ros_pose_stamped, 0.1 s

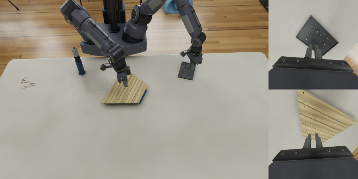R 525 97 131, -1 15 -99, -100 -9 0, 14. L 328 514 43, 0 0 -100, -96 -27 0, 9. Base. Camera 1290 173 1011, -63 -2 -77, 1 100 -4
right_pose: {position: {x: 0.5245, y: 0.0975, z: 0.1310}, orientation: {x: -0.736, y: 0.672, z: 0.054, w: 0.051}}
right_gripper: {position: 0.0142}
left_pose: {position: {x: 0.3278, y: 0.5140, z: 0.0426}, orientation: {x: -0.798, y: 0.602, z: 0.002, w: 0.002}}
left_gripper: {position: 0.0091}
base: {forward: 0.0000, left: 0.0000, turn_left: 0.000}

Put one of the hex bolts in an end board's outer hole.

right_pose: {position: {x: 0.5244, y: 0.0974, z: 0.1311}, orientation: {x: -0.736, y: 0.672, z: 0.054, w: 0.051}}
left_pose: {position: {x: 0.3273, y: 0.5144, z: 0.0405}, orientation: {x: -0.798, y: 0.603, z: 0.001, w: 0.001}}
left_gripper: {position: 0.0191}
base: {forward: 0.0000, left: -0.0002, turn_left: 0.000}
